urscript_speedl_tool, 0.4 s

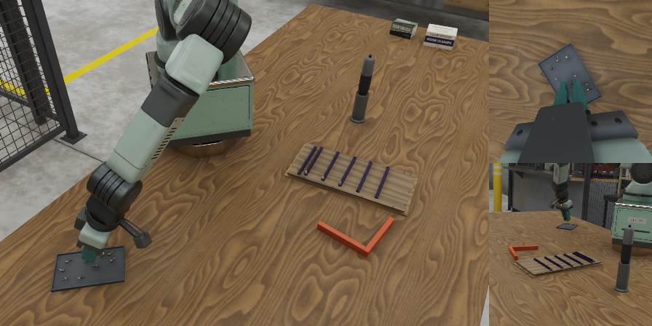R -313 753 600, -40 91 7, 18 0 98, 12. Camera 809, 1 65 76, 100 -1 0

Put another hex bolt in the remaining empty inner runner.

speedl(in_tool([-0.004, 0.000, 0.008, 0.02, 0.37, -0.01]), a=5)
rq_move(222)
